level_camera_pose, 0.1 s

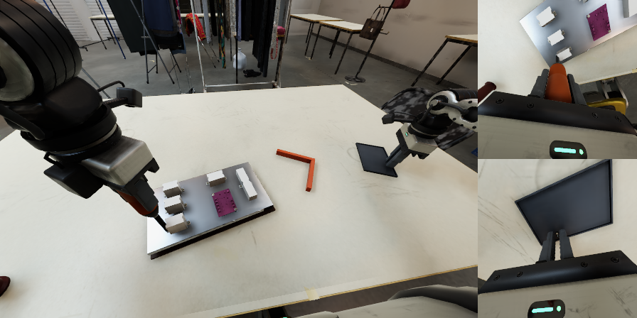R 508 389 361, 0 100 0, 42 0 91, 10. L -165 234 136, 0 100 0, 94 0 -35, 34. Base. Head -8 46. Camera 414, 0 72 69, 100 0 0
R627597340500600500542500591010 L459559284500600500594500465034 B500500500 E500500

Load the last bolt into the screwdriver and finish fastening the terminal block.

R627599341500600500543500590010 L459560284500600500594500465000
